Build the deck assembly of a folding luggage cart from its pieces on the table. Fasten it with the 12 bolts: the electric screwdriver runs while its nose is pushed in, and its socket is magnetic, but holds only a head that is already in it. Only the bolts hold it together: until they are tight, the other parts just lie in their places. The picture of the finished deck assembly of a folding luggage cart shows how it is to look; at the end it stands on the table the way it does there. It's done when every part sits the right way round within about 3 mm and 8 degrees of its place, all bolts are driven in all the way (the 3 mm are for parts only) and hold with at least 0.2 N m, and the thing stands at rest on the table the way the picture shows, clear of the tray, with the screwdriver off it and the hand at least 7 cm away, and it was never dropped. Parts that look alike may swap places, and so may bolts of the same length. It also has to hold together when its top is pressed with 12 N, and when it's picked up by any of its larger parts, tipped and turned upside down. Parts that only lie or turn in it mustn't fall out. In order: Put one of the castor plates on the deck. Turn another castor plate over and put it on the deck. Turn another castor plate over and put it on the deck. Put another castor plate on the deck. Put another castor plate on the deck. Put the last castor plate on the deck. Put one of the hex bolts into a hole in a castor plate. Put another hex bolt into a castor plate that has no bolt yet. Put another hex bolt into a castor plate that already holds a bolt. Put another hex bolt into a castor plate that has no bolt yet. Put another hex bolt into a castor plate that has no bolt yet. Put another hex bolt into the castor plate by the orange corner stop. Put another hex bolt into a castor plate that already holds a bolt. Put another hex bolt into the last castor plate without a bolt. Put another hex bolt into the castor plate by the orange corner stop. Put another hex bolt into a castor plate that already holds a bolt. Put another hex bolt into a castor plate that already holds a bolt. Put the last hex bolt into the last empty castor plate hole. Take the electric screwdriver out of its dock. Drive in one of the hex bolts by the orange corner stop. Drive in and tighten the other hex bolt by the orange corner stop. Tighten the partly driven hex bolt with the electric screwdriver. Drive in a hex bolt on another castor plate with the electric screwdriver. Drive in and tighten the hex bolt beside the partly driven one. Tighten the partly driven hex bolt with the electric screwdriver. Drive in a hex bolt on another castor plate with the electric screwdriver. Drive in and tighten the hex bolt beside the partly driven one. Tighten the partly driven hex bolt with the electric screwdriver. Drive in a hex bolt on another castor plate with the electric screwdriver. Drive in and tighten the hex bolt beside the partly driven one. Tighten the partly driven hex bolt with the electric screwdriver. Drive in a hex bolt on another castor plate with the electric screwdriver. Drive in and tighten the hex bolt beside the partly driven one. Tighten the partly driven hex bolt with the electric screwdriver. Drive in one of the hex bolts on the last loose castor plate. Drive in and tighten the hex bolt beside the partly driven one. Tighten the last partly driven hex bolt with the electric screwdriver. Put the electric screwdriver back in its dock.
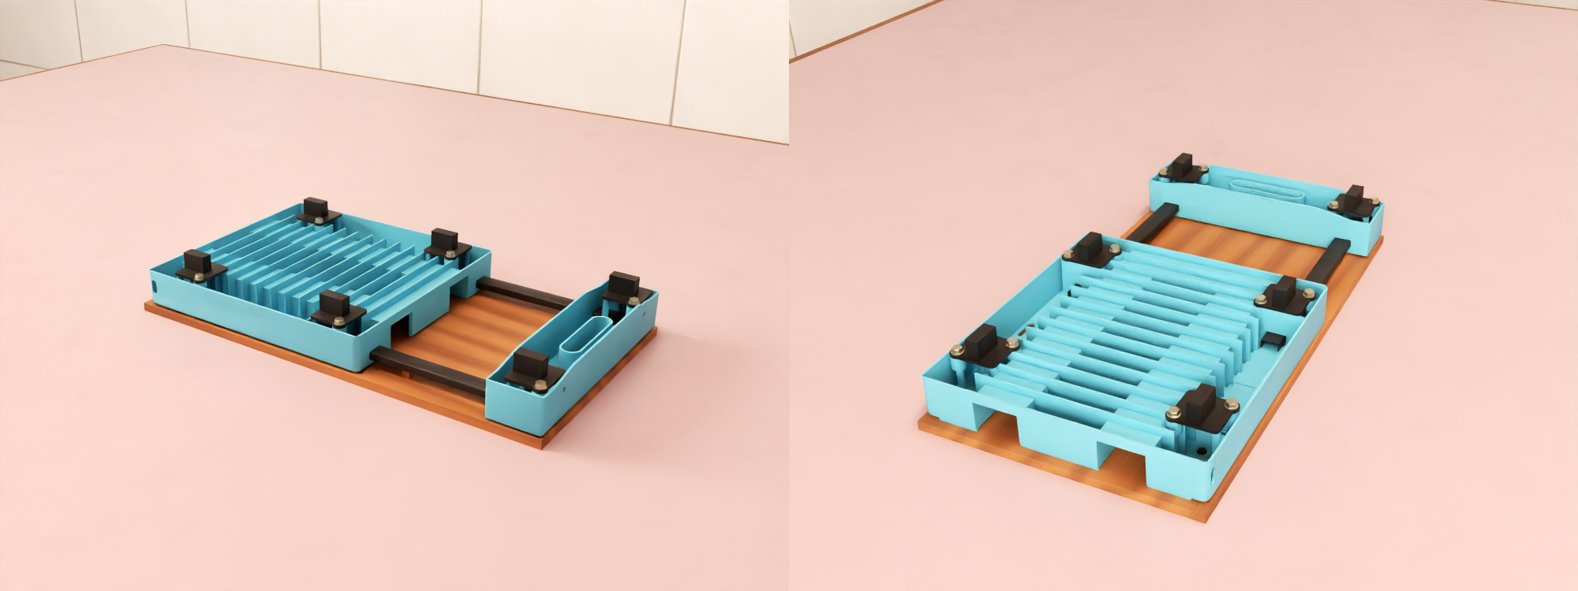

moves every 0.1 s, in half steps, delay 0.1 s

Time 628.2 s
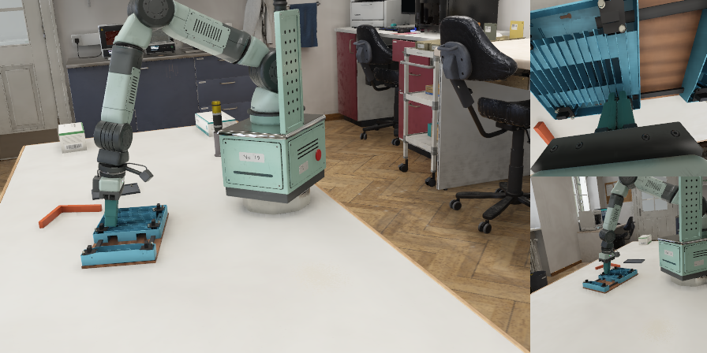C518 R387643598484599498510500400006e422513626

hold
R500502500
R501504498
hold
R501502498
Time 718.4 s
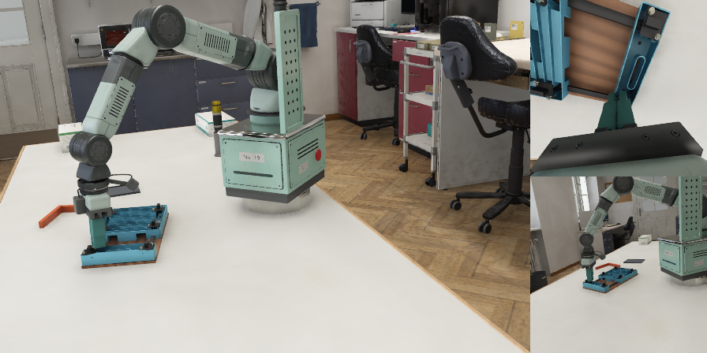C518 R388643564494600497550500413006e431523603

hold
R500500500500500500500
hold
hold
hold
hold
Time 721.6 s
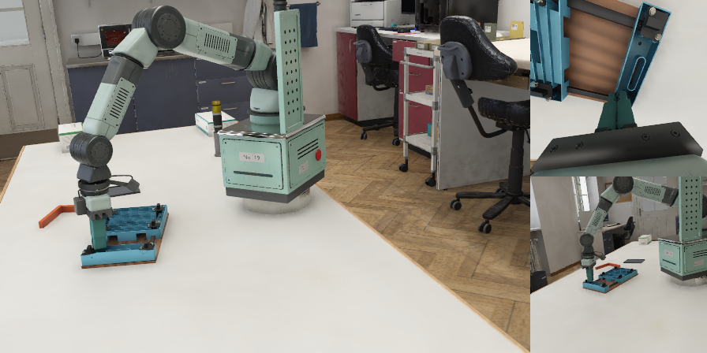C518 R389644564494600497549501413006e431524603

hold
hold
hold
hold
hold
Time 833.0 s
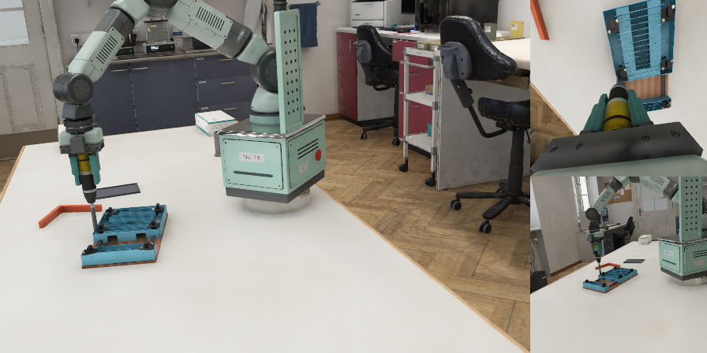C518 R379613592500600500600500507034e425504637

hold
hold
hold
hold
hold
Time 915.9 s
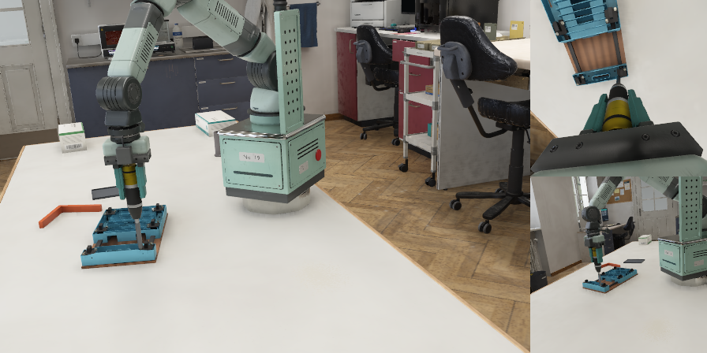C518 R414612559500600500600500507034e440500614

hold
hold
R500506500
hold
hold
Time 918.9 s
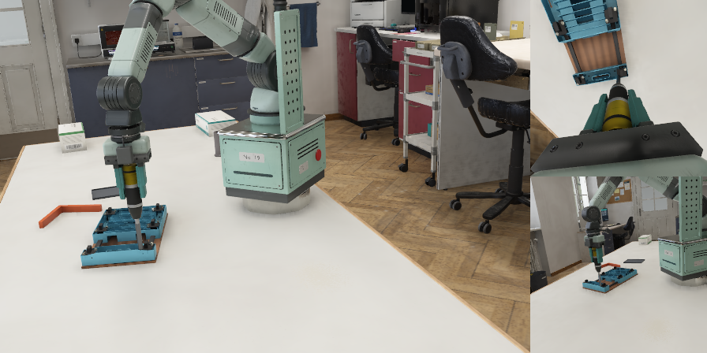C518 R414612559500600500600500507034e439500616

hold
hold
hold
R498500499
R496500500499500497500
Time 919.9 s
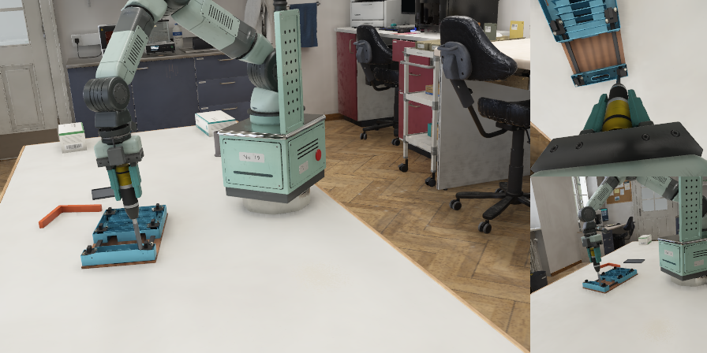C518 R411612559509600500599491507034e433504617

R475504498501500481500
R477506497500500483500
R477506499500500483500
R477508497500500483500
R477508497500500483500
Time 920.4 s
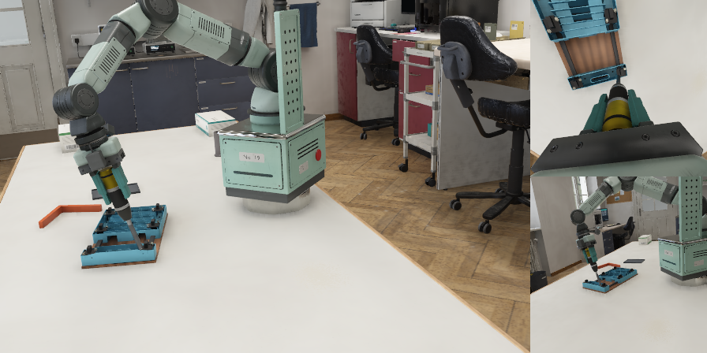C518 R405613558528596502596472507034e424516618

R476510497501500481500
R477510497500500483500
R479508498502500484500
R479504498502502486500
R486498498500500489500
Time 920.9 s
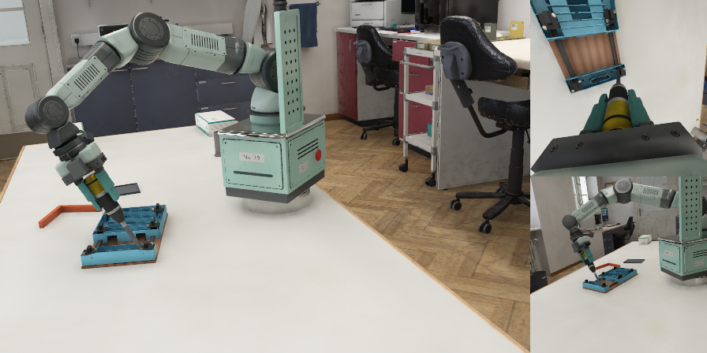C518 R399615558545589503589454506034e419532616

R494488500500500494500
R504480500500500500500
R516474502499500508500
R528474505498500514500
R538478507499500523500
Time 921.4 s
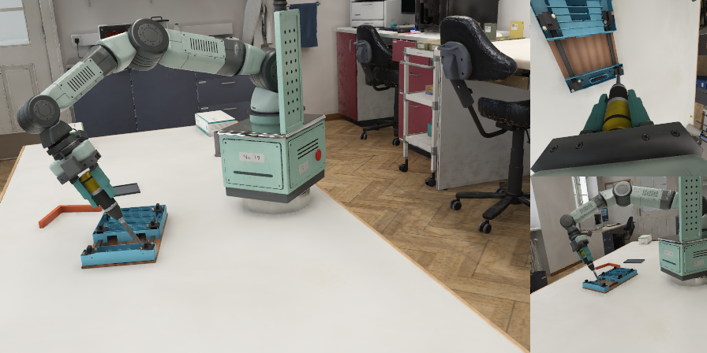C518 R399613558548588503588452506034e419531616

R542484508500500528500
R545486507497500529500
R546486508496500531500
R547488506498500532500
R543492506499500530500
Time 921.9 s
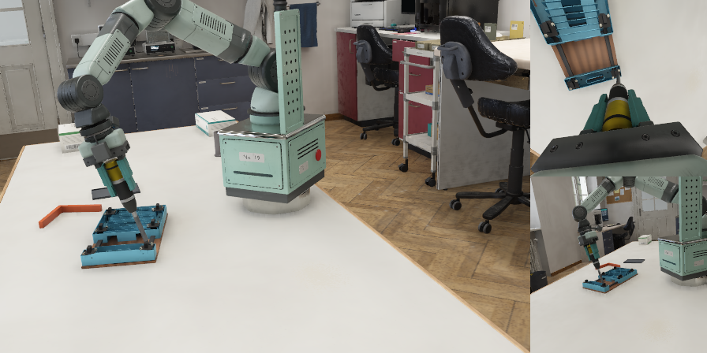C518 R410609560524597501597476507034e428508621

R540496508498500527500
R536498508498500525500
R522498505500500515500
R510500502500500506500
hold
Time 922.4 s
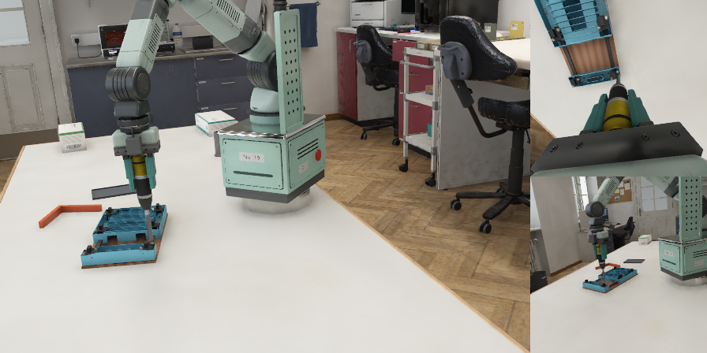C518 R420608561501600500600499507034e442495618

hold
hold
hold
Re507498494
hold
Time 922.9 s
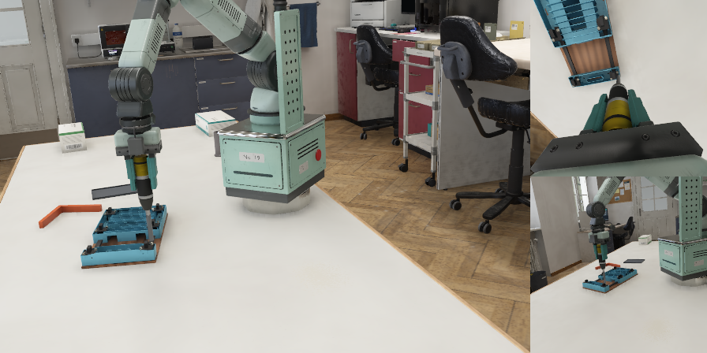C518 R420608562500600499600500507034e442495618

hold
hold
hold
hold
hold
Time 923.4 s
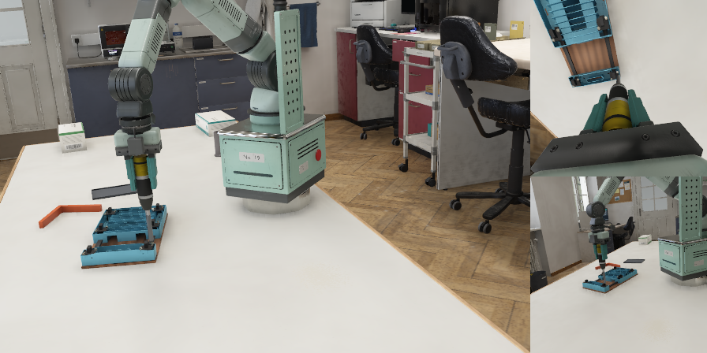C518 R420608562500600499600500507034e443495617

hold
hold
hold
hold
hold
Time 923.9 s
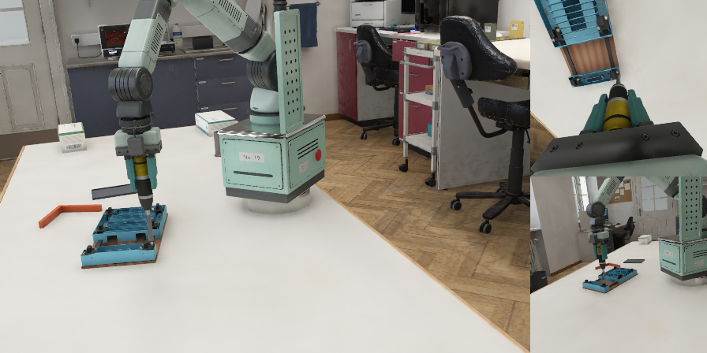C518 R420608562500600499600500507034e443495617

hold
hold
hold
hold
hold
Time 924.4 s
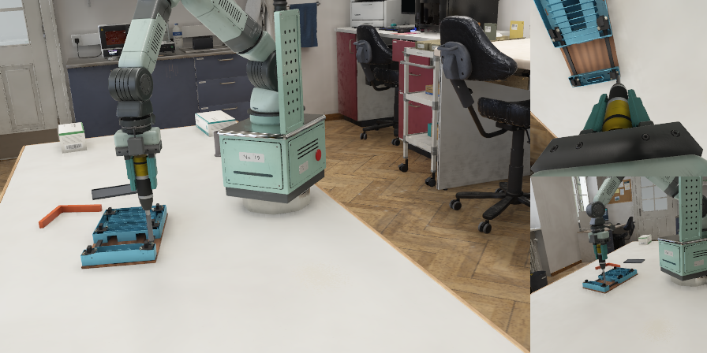C518 R420608562500600499600500507034e443495617

hold
hold
hold
hold
hold
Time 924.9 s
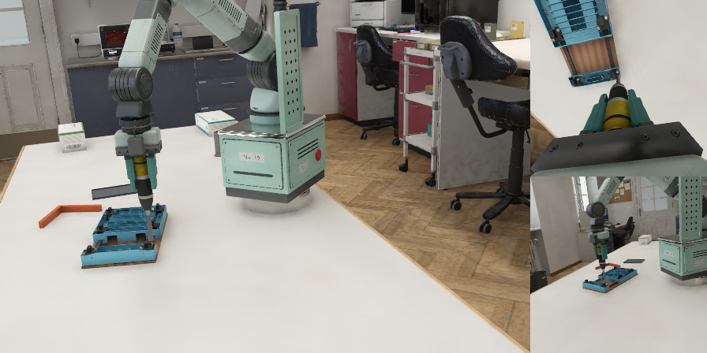C518 R420608562500600499600500507034e443495617

hold
hold
R502498501
R503500503501500503500
R505502504502500505500
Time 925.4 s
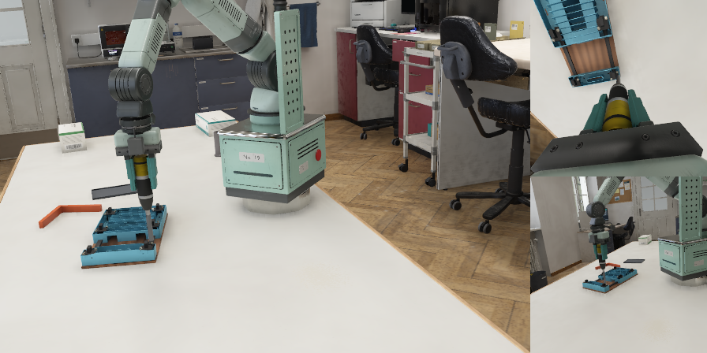C518 R420608562500600499600500507034e443494617

R508502507503500508500
R508504507503500510500
R504506506
R503504503501500503500
R502502501
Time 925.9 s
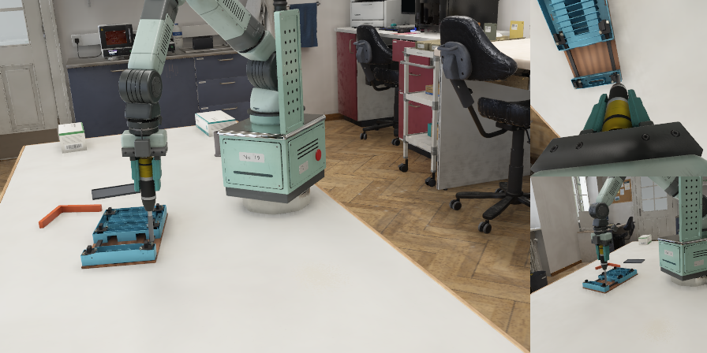C518 R422610563494600501600506507034e447493615

R500500500
hold
hold
hold
hold
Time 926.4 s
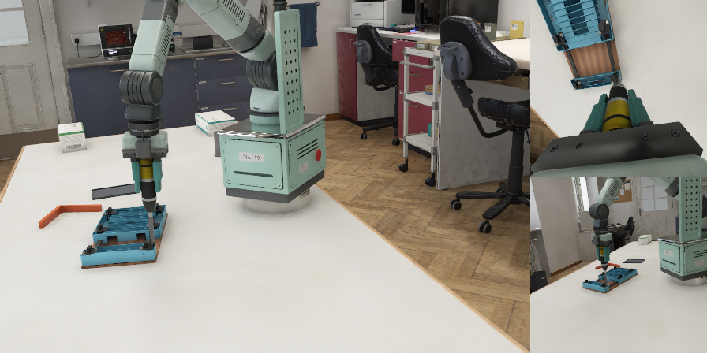C518 R422611563494600502600506507034e447493615

hold
hold
hold
hold
hold
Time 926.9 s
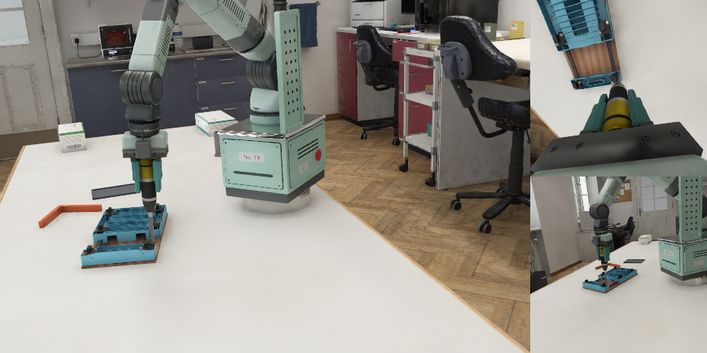C518 R422611563494600502600506507034e447493615

hold
hold
hold
hold
R498500499
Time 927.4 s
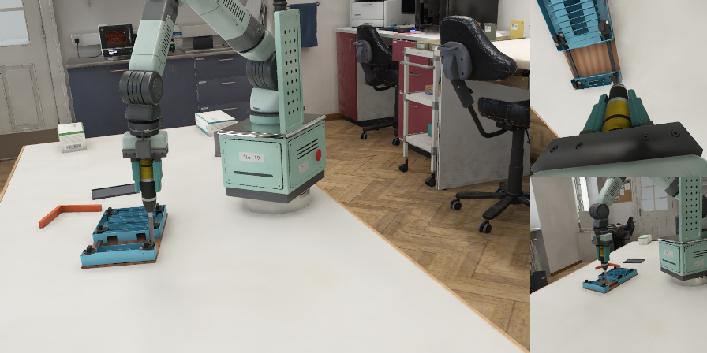C518 R422611563494600502600506507034e447493615

R498502499
hold
R500500500
R500502500
hold
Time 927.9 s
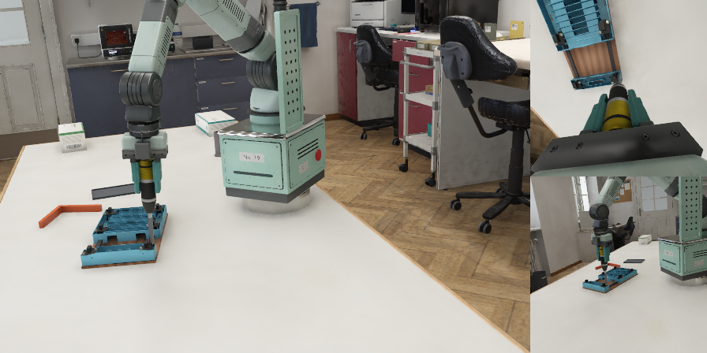C518 R422611563494600502600506507034e447494615

R500502500
hold
hold
hold
hold
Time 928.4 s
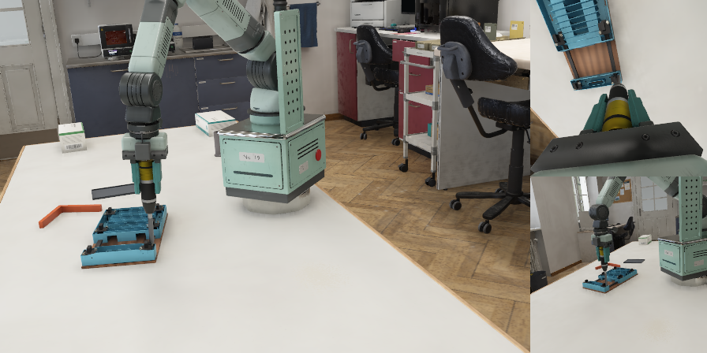C518 R422611563494600502600506507034e447494614

hold
hold
hold
hold
hold
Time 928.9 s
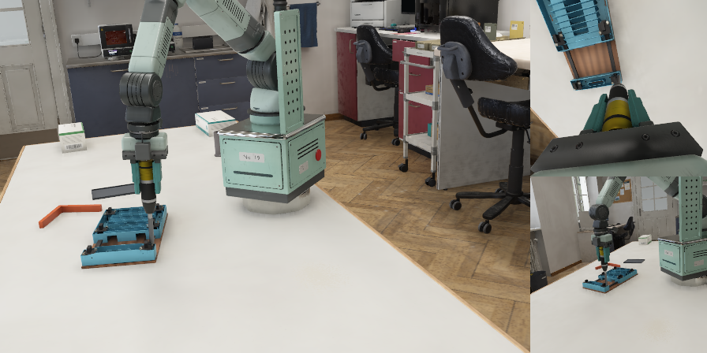C518 R422611563494600502600506507034e447494614

hold
hold
R502502501499500502500
R503504499
R501504498
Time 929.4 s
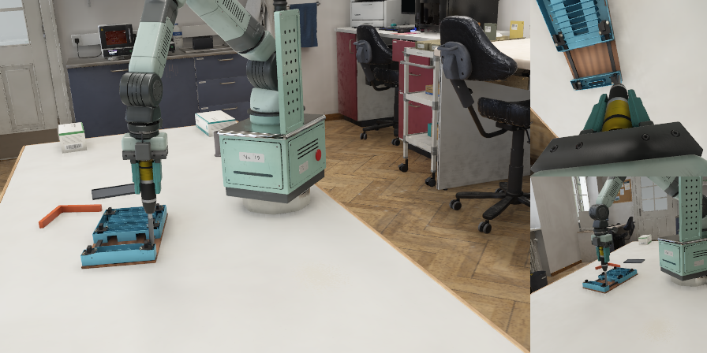C518 R422611563494600502600506507034e447494614

R501504498
R501506498
hold
hold
hold
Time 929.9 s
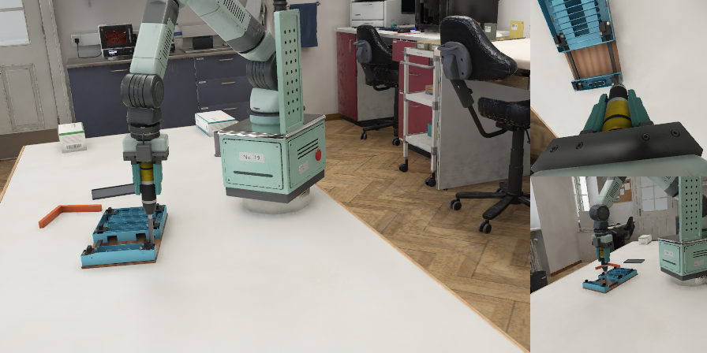C518 R422612564493600503600507507034e447494613

hold
hold
R501502498
R501500498
hold
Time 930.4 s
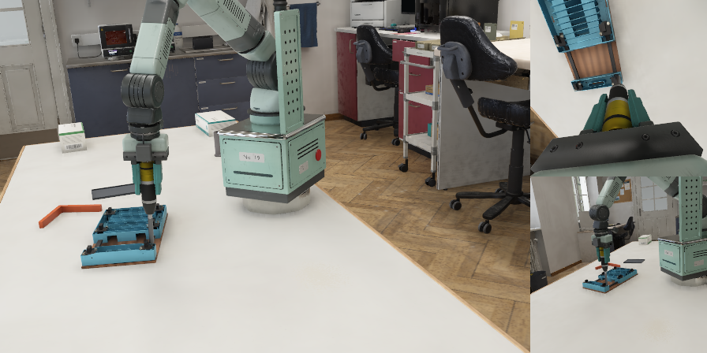C518 R422612564493600503600507507034e447494613

R501500496
hold
hold
hold
hold
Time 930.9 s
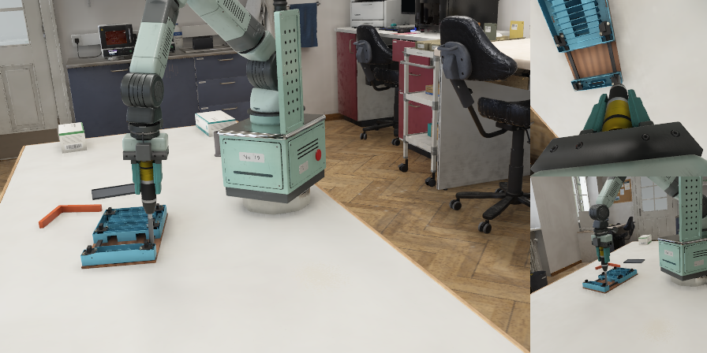C518 R422612564493600503600507507034e447494613

Re490502509
hold
hold
hold
hold
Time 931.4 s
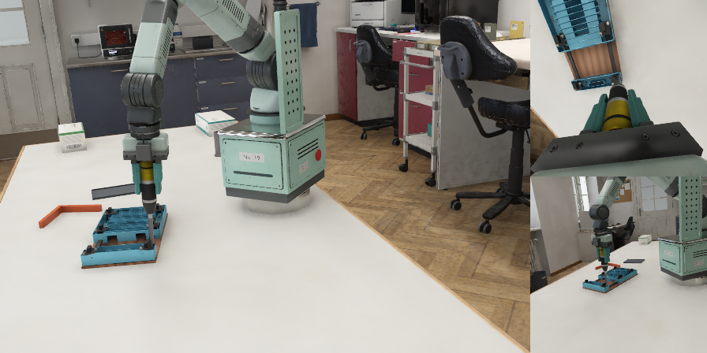C518 R422612563493600503600507507034e446494614

R499502502494500498500
R497500507491500496500
R494500515487498495500
R491502522481500493500
R487502527478500491500
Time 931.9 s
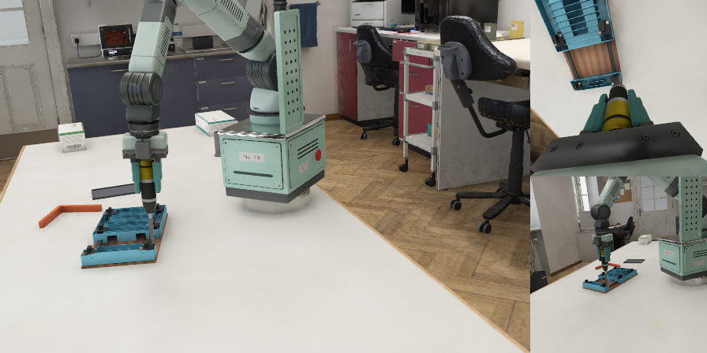C518 R421612565495600498600505507034e445493618

R487502527478500491500
R490504526479500489500
R490504524480500490500
R493504519485498494500
R496502509491498496500
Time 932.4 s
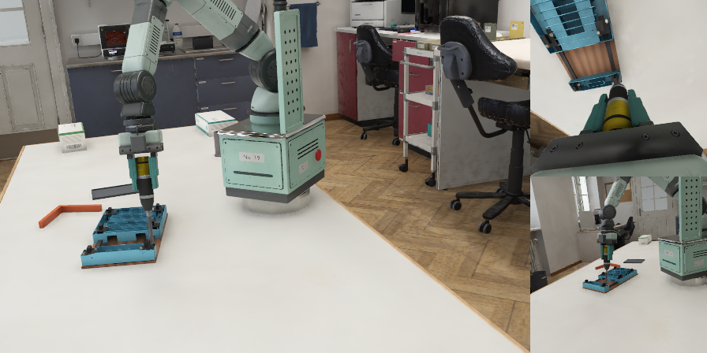C518 R418612572503597478600498506034e436493634

R499502504
R500502500498500499500
R500504500
R501506498
R501506498
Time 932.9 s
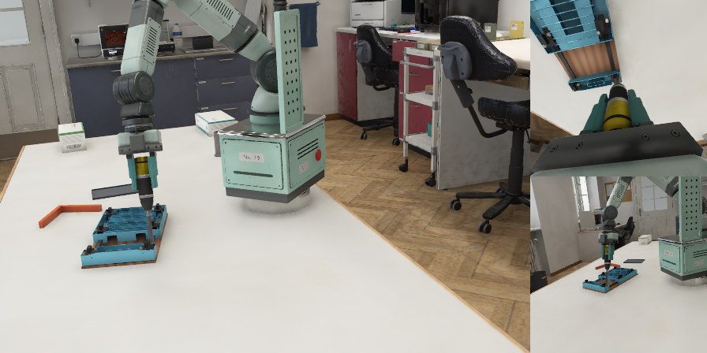C518 R418613573505596473600497507034e434494638

R501506498
hold
hold
hold
hold
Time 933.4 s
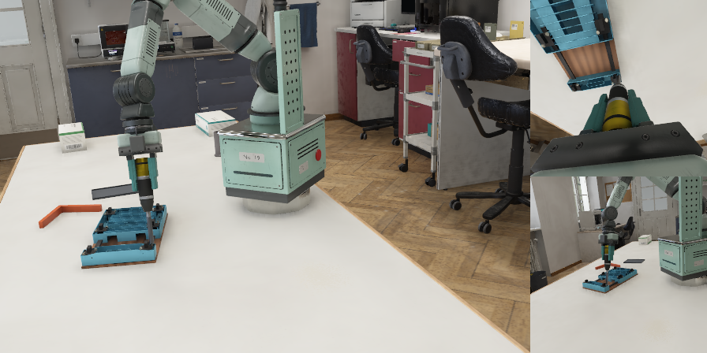C518 R418613573505596473600497507034e433494638

R500502500
R500500500
R500498500
hold
hold
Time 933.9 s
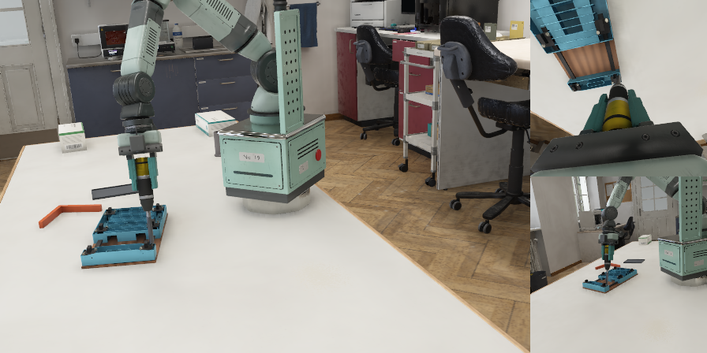C518 R418613573505596473600497507034e434494638

hold
hold
hold
hold
hold
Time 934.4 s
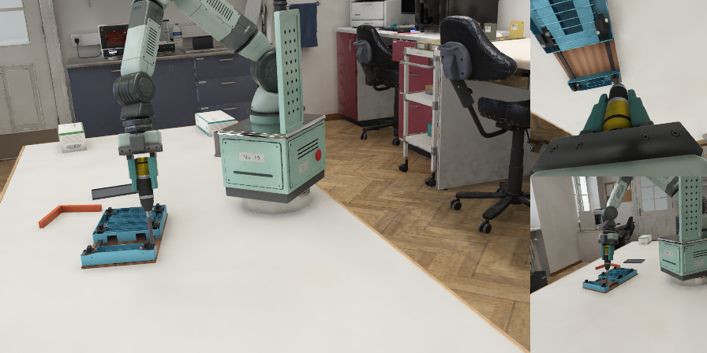C518 R418613573505596473600497507034e434494638

hold
R500498500
hold
hold
hold
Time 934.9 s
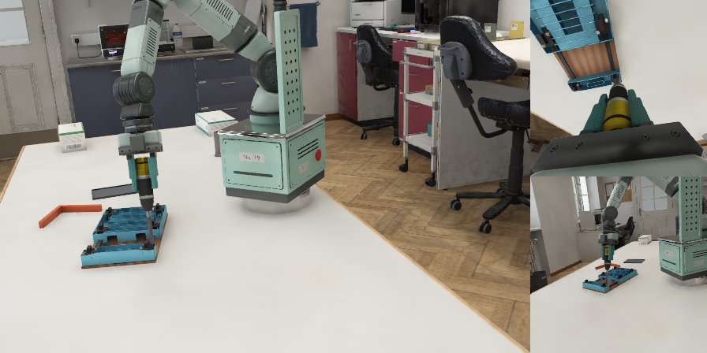C518 R418613573505596473600497507034e434494638

R499498497
R500498494504500500500
R501496487508500501500
R504496480514500503500
R505496476516500504500
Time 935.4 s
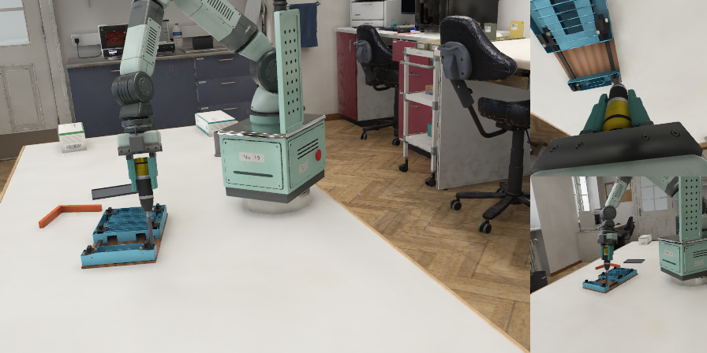C518 R418613572505597477600497507034e435494635

R506498474517500505500
R506500474518500503500
R505500476517500505500
R505502483514500503500
R503502488508500501500
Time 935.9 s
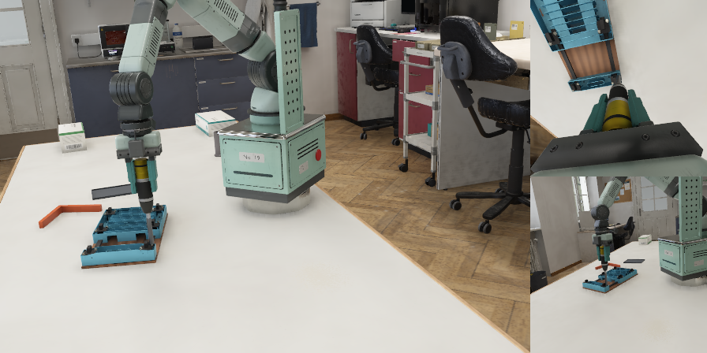C518 R419612566501600495600499507034e440495622

R500504496504500501500
R501506498
R500508500
hold
hold
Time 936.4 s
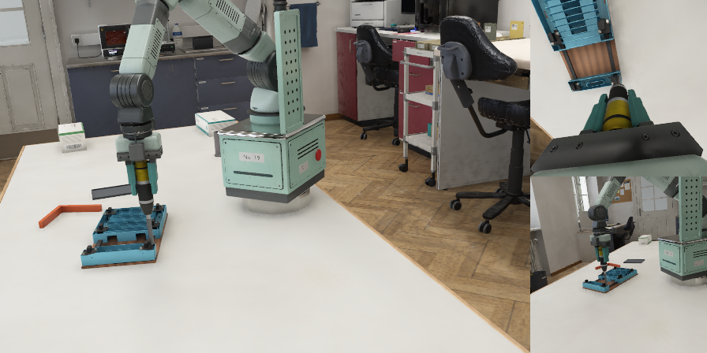C518 R419612564500600500600500507034e441496618

hold
hold
R500506500
hold
hold
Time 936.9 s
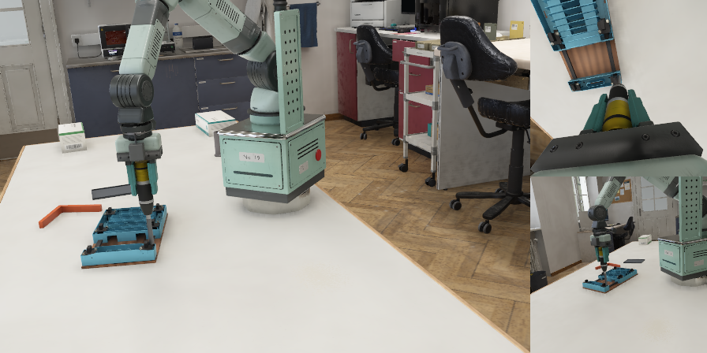C518 R419612564500600500600500507034e441496618

hold
hold
R500506500
hold
hold
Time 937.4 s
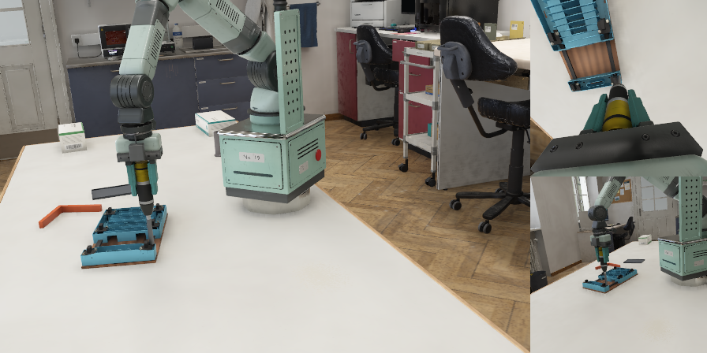C518 R419613564500600500600500507034e441496618

hold
hold
hold
R500506500
hold
